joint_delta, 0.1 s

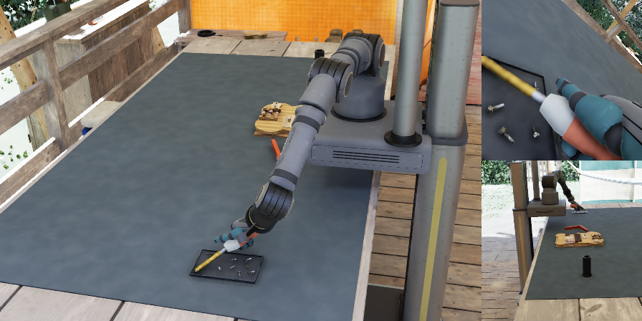R joints -81 78 -8 52 -25 71 132, 269 447 10, 0 -1 -100, 74 -67 1, 0, tips 57 79 65, 17 26 69, 4 21 57. Torso joints 590. Base. Camera -47 1532 831, 25 -85 -46, -97 -26 -4

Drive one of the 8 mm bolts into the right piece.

R494466499539500496503500t497500502i500499492m501504494 B500500500
